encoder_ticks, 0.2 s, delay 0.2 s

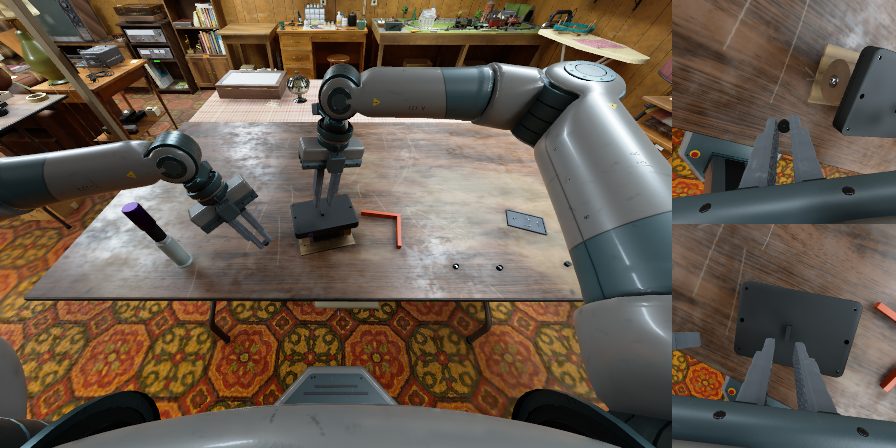R joints 98 18 -91 104 -82 80 69, 548 34 934, 0 16 -99, 28 -95 -15, 24. L joints 86 58 -88 129 -86 71 -73, 467 188 872, 0 -35 -94, 59 -76 28, 15. Torso joints 618. Base. Head 0 50. Camera 132 2 1338, 64 0 -77, 0 -100 0
3164,2256,1009,3228,1118,2958,2830,24,3032,2704,1043,3519,1073,2856,1215,15,618,0,0,2048,2047,2616

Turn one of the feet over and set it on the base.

3065,2471,1150,3382,1148,2759,2713,24,2962,2741,1158,3502,1266,2642,1192,9,617,0,0,2048,2047,2617
